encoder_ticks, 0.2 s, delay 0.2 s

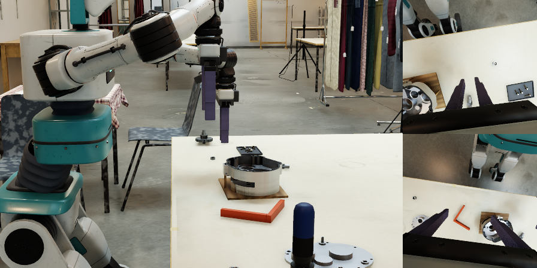R joints 110 41 -86 108 -70 101 -110, 402 -158 268, 0 0 -100, 0 100 0, 128. L joints 90 52 -93 98 -90 87 -134, 478 269 100, -1 0 -100, 0 100 0, 29. Torso joints 310. Base. Camera 317 -1601 519, 4 98 -21, 100 -5 -1
3301,2509,1070,3274,1254,3200,794,128,3072,2636,994,3162,1023,3042,527,29,310,0,0,2048

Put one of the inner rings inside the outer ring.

3301,2509,1070,3274,1254,3200,794,128,3035,2747,979,3159,998,3001,415,29,310,0,0,2048
